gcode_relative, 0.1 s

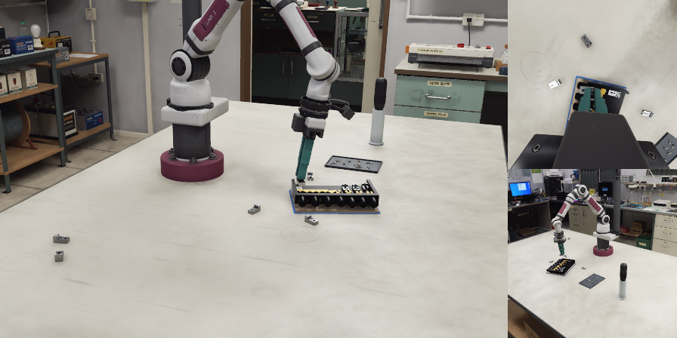R 336 -124 83, -15 -6 -99, -49 87 2, 7. Camera 661 -1350 532, -32 89 -33, 94 34 1

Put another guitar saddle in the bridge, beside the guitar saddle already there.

G91 G1 X-1.7 Y17.0 Z-2.5 A-1.0 B0.4 C-1.8 S0.2
